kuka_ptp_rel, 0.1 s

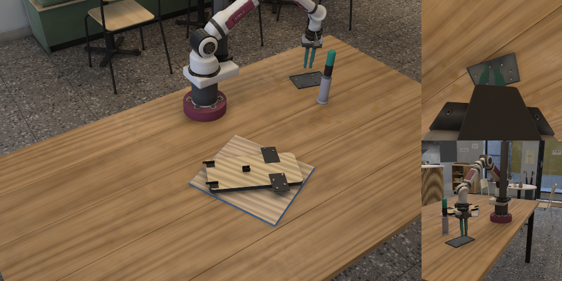R joints -83 52 78 -11 57 -75, 47 496 56, -6 4 -100, 64 76 0, 11. Camera 1183 -754 1045, -63 42 -65, 55 83 0

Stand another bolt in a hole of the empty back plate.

PTP_REL {A1 -0.04, A2 0.17, A3 0.19, A4 0.16, A5 -0.43, A6 0.12}
